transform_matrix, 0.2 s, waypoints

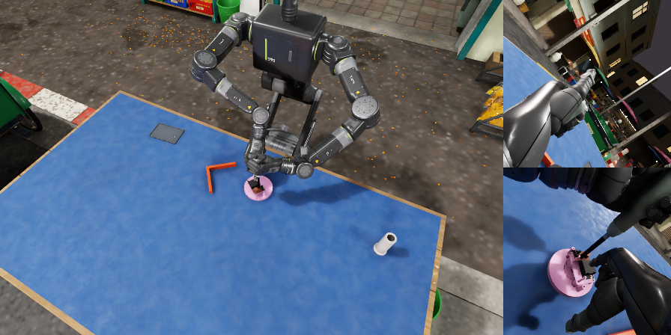R 523 107 67, 10 3 -99, 97 22 10, 69, tips 15 -10 123, 15 104 124, 6 44 74, -10 40 66, -21 39 59. L 585 87 240, -18 -96 19, -98 16 -11, 0, tips 66 -95 79, 21 -45 85, 5 -36 76, -11 -34 72, -29 -44 73. Base. Camera 1176 413 1065, -52 -27 -81, -45 89 -1
right matrix: -0.227 0.969 0.096 0.523 0.974 0.224 0.033 0.107 0.011 0.101 -0.995 0.067; gripper: 0.069; thumb: 0.015 -0.010 0.123; index: 0.015 0.104 0.124; middle: 0.006 0.044 0.074; ring: -0.010 0.040 0.066; little: -0.021 0.039 0.059
left matrix: -0.078 -0.981 -0.180 0.585 0.210 0.160 -0.965 0.087 0.975 -0.113 0.193 0.240; gripper: 0.000; thumb: 0.066 -0.095 0.079; index: 0.021 -0.045 0.085; middle: 0.005 -0.036 0.076; ring: -0.011 -0.034 0.072; little: -0.029 -0.044 0.073
base: 0.000 0.000 0.000

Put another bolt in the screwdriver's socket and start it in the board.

right matrix: -0.227 0.969 0.096 0.523 0.974 0.224 0.034 0.107 0.011 0.101 -0.995 0.067; thumb: 0.015 -0.010 0.124; middle: 0.006 0.043 0.074
left matrix: -0.081 -0.980 -0.181 0.585 0.208 0.161 -0.965 0.087 0.975 -0.115 0.190 0.242; thumb: 0.064 -0.096 0.080; index: 0.021 -0.045 0.080; middle: 0.005 -0.038 0.071; ring: -0.012 -0.035 0.068; little: -0.029 -0.044 0.072
